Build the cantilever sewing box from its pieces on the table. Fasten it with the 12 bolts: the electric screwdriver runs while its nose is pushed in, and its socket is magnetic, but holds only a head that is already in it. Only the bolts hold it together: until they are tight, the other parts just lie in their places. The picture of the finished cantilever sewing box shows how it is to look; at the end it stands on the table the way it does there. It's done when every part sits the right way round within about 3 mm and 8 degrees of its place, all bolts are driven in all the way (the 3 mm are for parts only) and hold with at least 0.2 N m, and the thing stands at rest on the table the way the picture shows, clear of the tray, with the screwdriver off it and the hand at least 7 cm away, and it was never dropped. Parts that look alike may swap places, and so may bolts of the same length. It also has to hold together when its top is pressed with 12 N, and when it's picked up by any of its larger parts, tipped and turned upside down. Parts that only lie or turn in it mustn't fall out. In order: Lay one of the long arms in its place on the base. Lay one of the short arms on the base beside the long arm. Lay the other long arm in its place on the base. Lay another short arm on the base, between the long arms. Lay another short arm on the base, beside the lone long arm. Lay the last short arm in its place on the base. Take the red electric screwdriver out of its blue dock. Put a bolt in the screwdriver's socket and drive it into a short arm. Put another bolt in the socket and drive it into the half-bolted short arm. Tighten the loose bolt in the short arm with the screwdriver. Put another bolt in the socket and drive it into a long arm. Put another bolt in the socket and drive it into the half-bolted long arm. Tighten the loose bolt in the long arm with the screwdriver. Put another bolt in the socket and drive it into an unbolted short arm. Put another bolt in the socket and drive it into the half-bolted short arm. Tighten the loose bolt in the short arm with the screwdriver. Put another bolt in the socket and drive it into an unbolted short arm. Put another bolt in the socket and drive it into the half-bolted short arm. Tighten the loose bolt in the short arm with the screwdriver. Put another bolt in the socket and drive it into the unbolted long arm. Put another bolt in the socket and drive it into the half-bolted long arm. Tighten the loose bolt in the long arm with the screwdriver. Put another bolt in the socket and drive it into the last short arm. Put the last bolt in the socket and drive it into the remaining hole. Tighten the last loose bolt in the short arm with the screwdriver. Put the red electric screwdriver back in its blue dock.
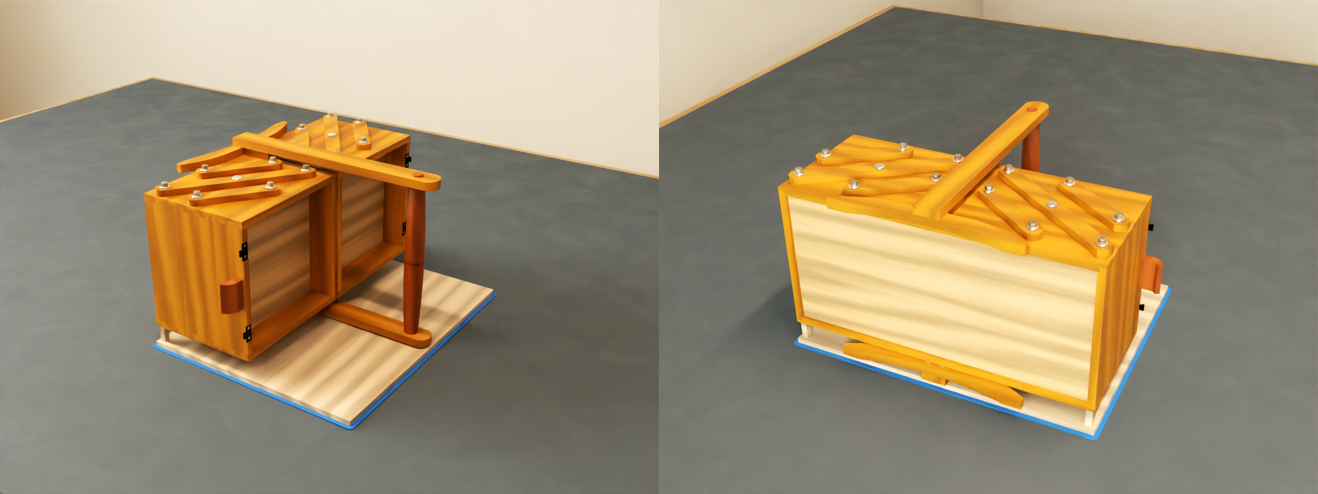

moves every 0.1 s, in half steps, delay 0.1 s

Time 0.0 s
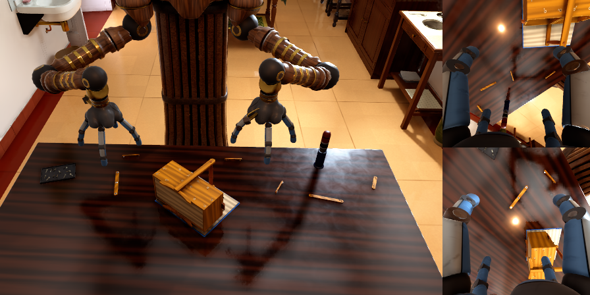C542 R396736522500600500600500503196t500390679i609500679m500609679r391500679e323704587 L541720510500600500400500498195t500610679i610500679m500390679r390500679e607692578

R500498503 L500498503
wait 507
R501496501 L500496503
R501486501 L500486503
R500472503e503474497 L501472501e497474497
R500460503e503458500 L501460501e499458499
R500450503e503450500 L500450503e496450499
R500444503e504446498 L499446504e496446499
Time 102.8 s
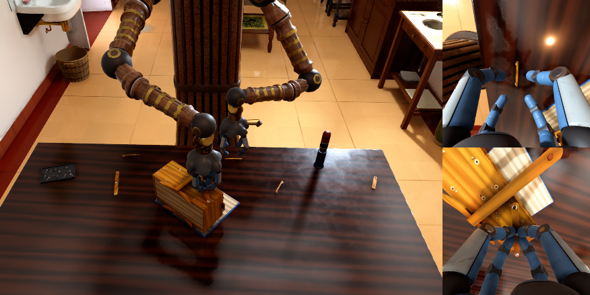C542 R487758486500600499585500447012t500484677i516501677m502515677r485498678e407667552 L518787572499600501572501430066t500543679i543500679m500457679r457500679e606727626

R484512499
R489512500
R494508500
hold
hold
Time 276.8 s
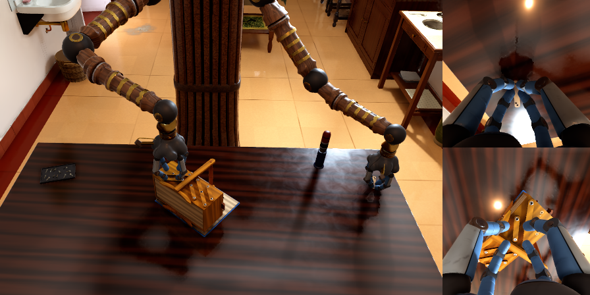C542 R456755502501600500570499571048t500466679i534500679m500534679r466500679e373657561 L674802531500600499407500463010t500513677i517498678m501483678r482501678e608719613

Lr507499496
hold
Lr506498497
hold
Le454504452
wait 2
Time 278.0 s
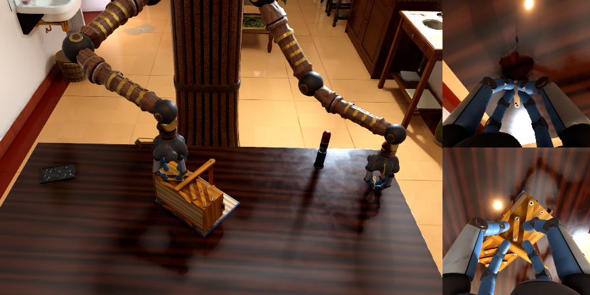C542 R456755502501600500570499571048t500466679i534500679m500534679r466500679e373657561 L674802531500600499407500463009t500513677i516498678m501484677r483502677e602720608

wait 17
R499494501500500497500t500504500i496500500m500497500r504500500 L496496504
R504482501501504496500t500506500i495500500m500491500r506500500 L496480504
R513470501501510493500i495500500m500495500 L490460502501502501500
R530470497504520487500t500506500i494500500m500495500r506500500 L476444497499508507500
R544478494506530479500t500505500i495500500m500496500r505500500 L456438492496516513500
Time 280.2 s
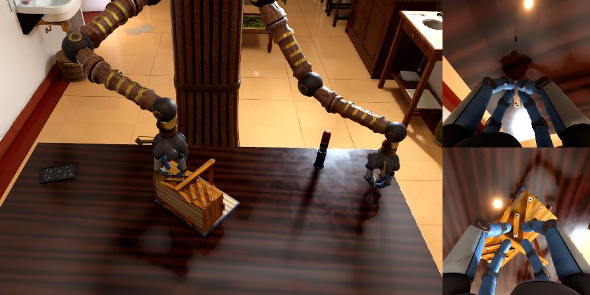C542 R458752502504600500573497569037t500471679i529500679m500528679r471500679e372657562 L673798531500600499407499464010t500513677i516498678m501484677r483502677e602721608

R553482492510538474500t500503498i495500498m500495498r505500498 L433442487495524520500
R553482492513542471500t500506497i491500496m500490496r510500496e509534502 L414448484494528524500
R553484492516542468500t500501500i499500500m500499500r501500500 L410450482491532530500
R548484492519544468500t500499502 L412450484489536533500
R546486494522542471500 L413450482484536532500
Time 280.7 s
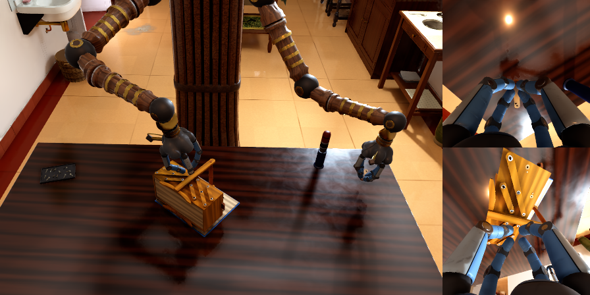C542 R473747499529596506588471538022t500479677i521500677m500520677r480500677e373665563 L654783527481598495403480486009t500513677i516498678m501484677r483502677e598724608

R545486495524540471500e512542508 L417454483481536532500
R544486494524540471500 L423458486481534532500e507488493
R541488494526538472500 L424458485480532530500e526488507
R541488494529536472500 L426458486477532531500e533490517
R541488494533534473500 L427460487473532532500e527492515
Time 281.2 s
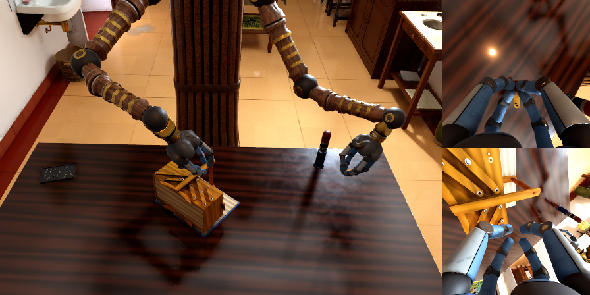C542 R487742497556582510583445493028t500476679i523500679m500523678r477500679e375676566 L631771522453588491413456523009t500513677i516498678m501484677r483502677e598724609

R541486494536534473500 L427460487472530534500e517492508
R542488496537532472500 L427462487470528532500e512494505
R542488496539530473500 L427462487469526531500e510498510
R544488494540528474500 L427462487466524531500e510500510
R545486495541524473500 L429462489464524530500e512498511
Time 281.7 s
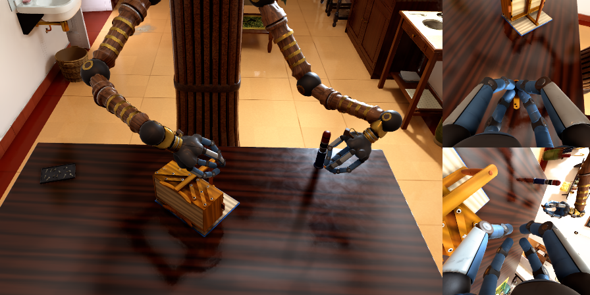C542 R500739495577561515559438448028t500476679i523500679m500523678r477500679e381688568 L611760517429569486438447558009t500513677i515499677m501484677r483502677e602724613

R547486497543522474500 L427462487463522531500e513496512
R548488495546520474500 L427462487462520530500e512498514
R551488495546518474500 L426460489462516530500e500502508
R551488495544516476500 L423460486460514528500
R551486495542514479500 L419458485459512530500
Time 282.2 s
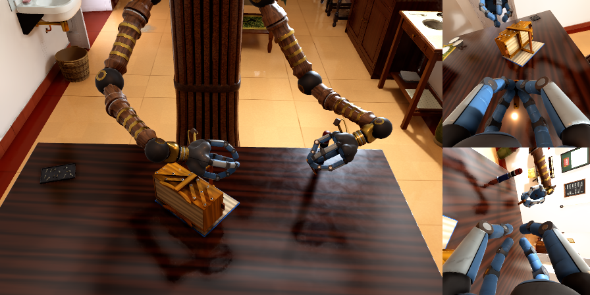C542 R514734493592534518532458415028t500476679i523500679m500523678r477500679e393697569 L590749513411543483465459584009t500513677i515499677m501485677r483502677e604725618

R549490497537510480500 L413456485459510530500
R548492498533506482500 L412456484457508529500
R544494503525504485500 L413456485460506526500e463518493
R540498507517504491500 L416456485461504524500
R531498507510502495500 L422460487467502521500
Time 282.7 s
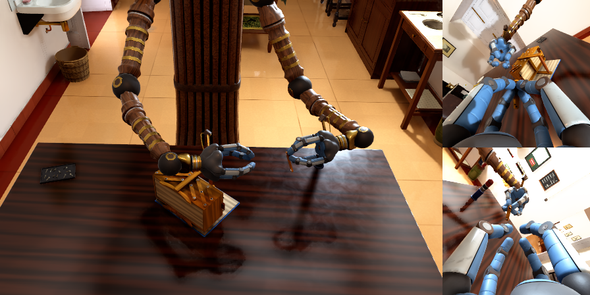C542 R528732492597511519521486403028t500476679i523500679m500523678r477500679e409703568 L567737508403513482480488597009t500513677i515499677m501485677r483502677e593731617

R521496506 L429466489475500518500
R510498507 L443470491481498515500
L453476495483498512500
L466482496488500508500
L476486497493500505500
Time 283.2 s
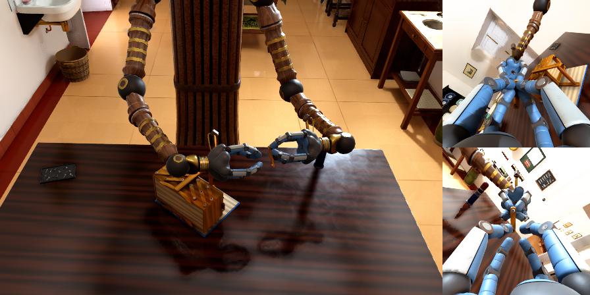C542 R534732493598509519520490403028t500476679i523500679m500523678r477500679e413703568 L550728505402495482481509598009t500513677i515499677m501485677r483502677e583735617

L487492499
hold
L497498503499500501500
hold
L497498503
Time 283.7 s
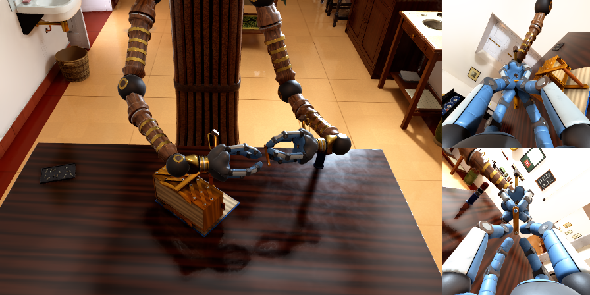C542 R534732493598509519520489403028t500476679i523500679m500523678r477500679e413704568 L547726504402492482481511597009t500513677i515499677m501485677r483502677e582735616

hold
hold
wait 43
R501498501499496499500
R511500500499488499500
R520502499499480499500
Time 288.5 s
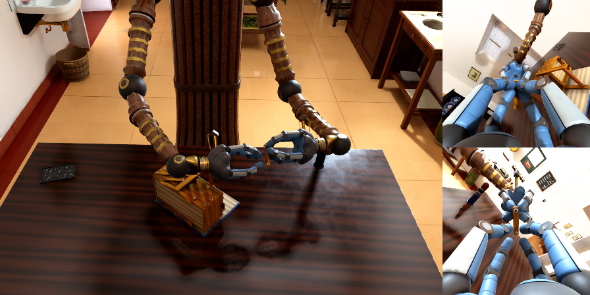C542 R534732493597508521522489403028t500476679i523500679m500523678r477500679e414703568 L547726504402492482481512597009t500513677i515499677m501485677r483502677e582735616

R526500502499484499500
R529498507499490499500
R520500511
R513496509
hold
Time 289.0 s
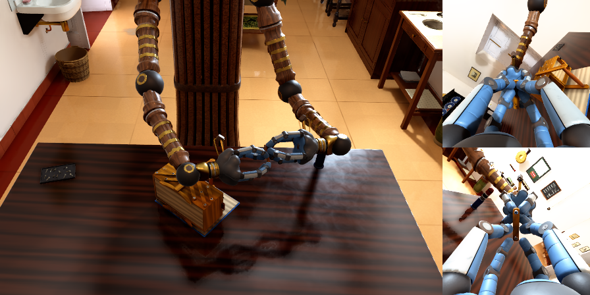C542 R541733493595508531532488406028t500476679i523500679m500523678r477500679e432695562 L547726504402491482481512597009t500513677i515499677m501485677r483502677e582735616

hold
R499498504
Rt500506499i496500500m500496500r505500500
hold
Rt500506500i495500500m500496500r505500500
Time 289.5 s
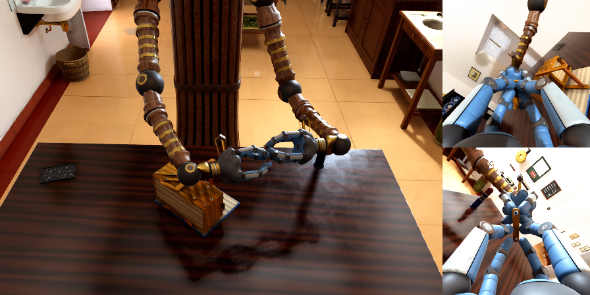C542 R542733493595508531532488406023t500479679i522500679m500522679r478500679e433695562 L547726504402491482481512597009t500513677i515499677m501485677r483502677e582735616

Rt500499500i495500500m500501500r500500499
Rt500501499i499500499m500498499r502500499
Rt500504498i495500497m500494497r506500497
Rt500505498i494500496m500493497r508500497
hold
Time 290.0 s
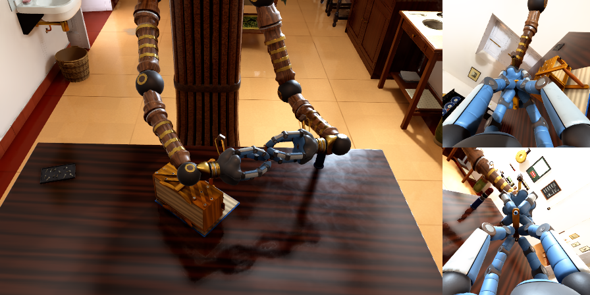C542 R541733493595508531532488406015t500483678i518500678m501518678r483499678e433695562 L547726504402492482481512597009t500513677i515500677m501485676r483502677e582736616

Rm499496498r505501498
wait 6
Lt500500499i498500498m498502499r503498499
Lt500506501i504500500m498496501r497498501
Lt500509502i508500502m499492502r494498502
Lt500509502i509500502m499492502r493498502
